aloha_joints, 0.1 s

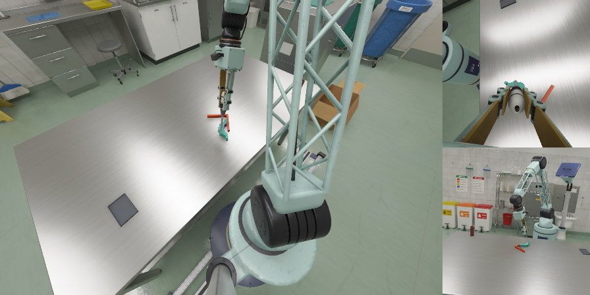R joints 20 28 115 11 59 65, 553 -139 170, -27 27 -92, 96 0 -29, 34. Torso joints 8. Base. Head -30 56. Camera 41 174 666, 48 -28 -83, -50 -86 0
[0.354, 0.482, 2.015, 0.188, 1.023, 1.134, 0.19, 0.008, 0.000, 0.000, 0.000, -0.527, 0.978]

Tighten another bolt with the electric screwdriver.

[0.354, 0.481, 2.012, 0.188, 1.031, 1.134, 0.00, 0.008, 0.000, 0.000, 0.000, -0.526, 0.978]
